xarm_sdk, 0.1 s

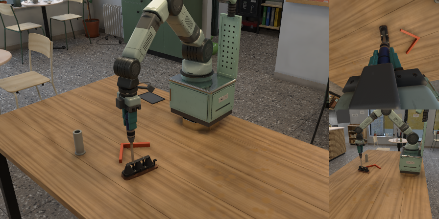R 529 72 232, 2 1 -100, -21 -98 -1, 31. Camera 1294 986 883, -65 -62 -45, -69 73 -1
arm.set_servo_cartesian([529.0, 72.3, 232.3, -179.4, -1.1, -12.3])
arm.set_gripper_position(282)

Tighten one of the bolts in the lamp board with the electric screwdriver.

arm.set_servo_cartesian([528.6, 71.8, 230.8, -179.8, -1.2, -12.3])
arm.set_gripper_position(0)
